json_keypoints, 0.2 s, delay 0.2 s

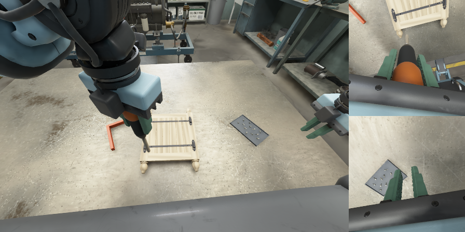R 374 -472 912, 0 0 -100, -100 5 0, 18. L 360 58 1048, 0 0 -100, -50 -87 0, 37. Base. Head -5 52. Camera 200 -7 1271, 61 -5 -79, -9 -100 0
{"right": {"points": [373.6, -471.5, 1032.3, 393.0, -473.0, 912.4, 354.7, -470.9, 912.3]}, "left": {"points": [359.8, 57.9, 1168.1, 345.3, 33.3, 1048.1, 373.8, 83.2, 1048.2]}, "base": [0.0, 0.0, 0.000], "head": [-0.087, 0.906]}

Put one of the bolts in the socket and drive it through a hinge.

{"right": {"points": [373.9, -470.9, 1032.4, 393.3, -472.5, 912.4, 355.0, -470.5, 912.3]}, "left": {"points": [359.8, 58.6, 1169.0, 354.6, 50.3, 1049.0, 364.5, 67.6, 1049.0]}, "base": [2.7, -27.3, 0.000]}
